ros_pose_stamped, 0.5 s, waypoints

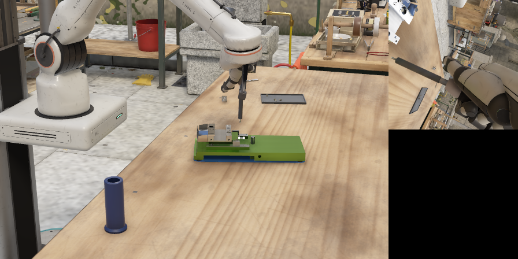R 625 88 966, 46 81 -36, -88 46 -8, 0, tips 93 135 113, 31 49 92, 8 50 79, -17 49 74, -40 56 85. Base. Camera 948 -1615 1415, -27 90 -34, 96 29 0
pose: {position: {x: 0.6248, y: 0.0875, z: 0.9658}, orientation: {x: -0.446, y: 0.695, z: 0.265, w: 0.498}}
gripper: {position: 0.0000}
thumb: {thumb_x: 0.0931, thumb_y: 0.1350, thumb_z: 0.1128}
index: {index_x: 0.0307, index_y: 0.0492, index_z: 0.0919}
middle: {middle_x: 0.0079, middle_y: 0.0495, middle_z: 0.0786}
ring: {ring_x: -0.0168, ring_y: 0.0488, ring_z: 0.0737}
little: {little_x: -0.0402, little_y: 0.0556, little_z: 0.0848}
base: {forward: 0.0000, left: 0.0000, turn_left: 0.000}

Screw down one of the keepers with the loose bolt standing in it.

pose: {position: {x: 0.6252, y: 0.1075, z: 0.9283}, orientation: {x: -0.488, y: 0.702, z: 0.200, w: 0.479}}
thumb: {thumb_x: 0.0910, thumb_y: 0.1359, thumb_z: 0.1129}
index: {index_x: 0.0307, index_y: 0.0509, index_z: 0.0891}
middle: {middle_x: 0.0076, middle_y: 0.0527, middle_z: 0.0785}
ring: {ring_x: -0.0173, ring_y: 0.0503, ring_z: 0.0721}
little: {little_x: -0.0403, little_y: 0.0564, little_z: 0.0840}
base: {forward: 0.0001, left: 0.0001, turn_left: 0.000}
